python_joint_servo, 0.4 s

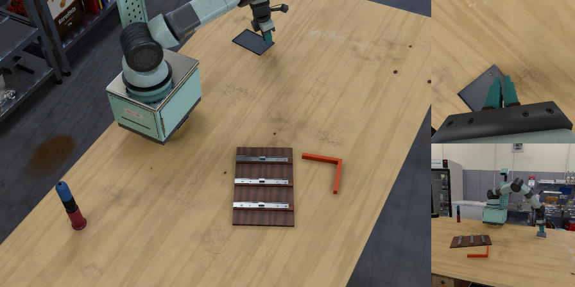R joints -48 69 41 90 -74 38 -104, 152 528 56, 8 20 -98, 78 -62 -7, 10. Camera 917 -1001 1465, -37 53 -77, 86 51 -6
arm.servo_j([-0.846, 1.196, 0.719, 1.576, -1.299, 0.658, -1.810])
arm.gripper.move(0.010)

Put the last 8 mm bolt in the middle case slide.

arm.servo_j([-0.900, 1.240, 0.723, 1.538, -1.315, 0.652, -1.865])
